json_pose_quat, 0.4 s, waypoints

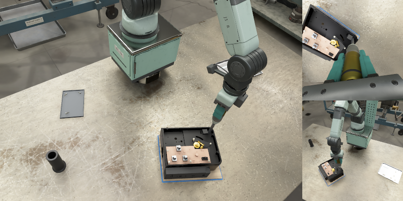R 472 -10 220, 0 4 -100, -25 97 4, 33. Camera 662 -489 829, -46 40 -80, 57 82 8
{"arm": {"position": [0.472, -0.010, 0.220], "rotation": [0.000, -0.125, 0.992, 0.021], "gripper": 0.033}}

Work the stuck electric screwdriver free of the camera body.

{"arm": {"position": [0.471, -0.010, 0.222], "rotation": [-0.004, -0.125, 0.992, 0.018], "gripper": 0.023}}
